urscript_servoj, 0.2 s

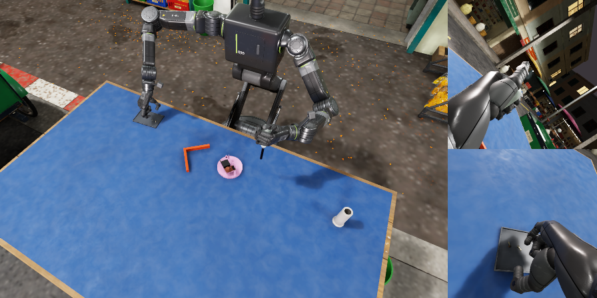R joints 101 74 -121 104 66 -41 60, 468 -381 35, -12 22 -97, 96 -24 -17, 27, tips 16 17 108, 16 76 109, 6 43 74, -10 40 66, -21 39 59. L joints 33 43 -11 94 132 -38 22, 552 219 338, 2 -98 21, -99 -4 -11, 0, tips 65 -95 79, 22 -48 87, 5 -41 80, -11 -37 76, -29 -47 75. Torso joints 249. Base. Camera 1176 413 1065, -52 -27 -81, -45 89 -1
servoj([1.7586, 1.2961, -2.1097, 1.8130, 1.1559, -0.7124, 1.0524]) # right
rq_move(183) # right
set_thumb([0.016, 0.017, 0.108]) # right
set_index([0.016, 0.076, 0.109]) # right
set_middle([0.006, 0.043, 0.074]) # right
set_ring([-0.010, 0.040, 0.066]) # right
set_little([-0.021, 0.039, 0.059]) # right
servoj([0.5825, 0.7580, -0.2007, 1.6324, 2.2982, -0.6682, 0.3811]) # left
rq_move(255) # left
set_thumb([0.065, -0.095, 0.079]) # left
set_index([0.022, -0.048, 0.087]) # left
set_middle([0.005, -0.041, 0.080]) # left
set_ring([-0.011, -0.037, 0.076]) # left
set_little([-0.029, -0.047, 0.075]) # left
set_torso([0.249])
set_base([0.000, 0.000, 0.0000])

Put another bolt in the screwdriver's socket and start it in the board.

servoj([1.7091, 1.3328, -2.1030, 1.8013, 1.0887, -0.5738, 1.1031]) # right
rq_move(215) # right
set_thumb([0.017, 0.026, 0.106]) # right
set_index([0.017, 0.067, 0.108]) # right
servoj([0.5853, 0.7610, -0.2033, 1.6330, 2.2958, -0.6682, 0.3828]) # left
set_thumb([0.064, -0.096, 0.080]) # left
set_index([0.022, -0.048, 0.082]) # left
set_middle([0.005, -0.041, 0.075]) # left
set_ring([-0.011, -0.038, 0.072]) # left
set_little([-0.029, -0.047, 0.074]) # left
set_base([0.000, 0.000, 0.0001])
